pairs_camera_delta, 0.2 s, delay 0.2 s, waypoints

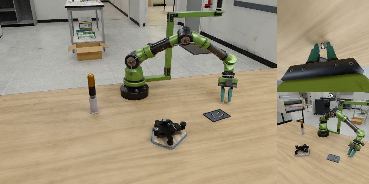R 488 43 1311, -7 99 9, 98 9 -18, 26. Camera 1404, 0 -89 -45

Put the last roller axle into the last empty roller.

position x=-1 y=+1 z=-3 rotation rx=+9.0 ry=+0.8 rz=-1.5
